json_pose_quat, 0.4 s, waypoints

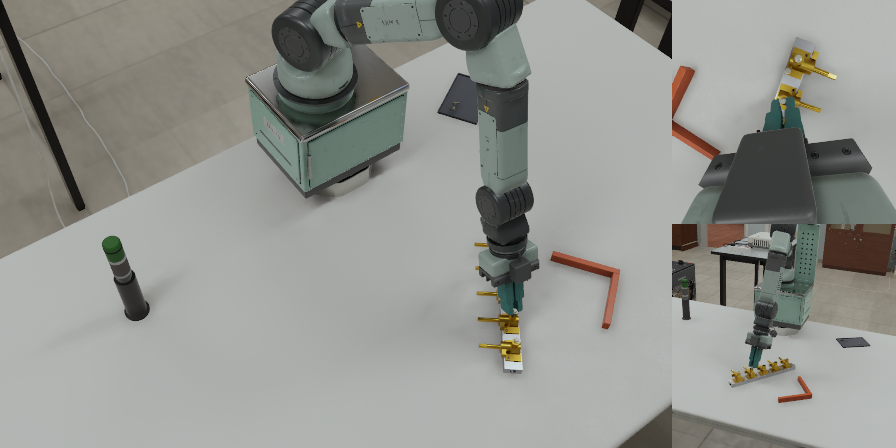R 524 42 66, 38 -6 -92, -16 -99 0, 8. Camera 962 -648 1276, -50 35 -79, 57 82 0
{"arm": {"position": [0.524, 0.042, 0.066], "rotation": [0.016, 0.977, -0.078, 0.196], "gripper": 0.008}}

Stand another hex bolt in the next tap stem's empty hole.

{"arm": {"position": [0.524, 0.042, 0.063], "gripper": 0.000}}
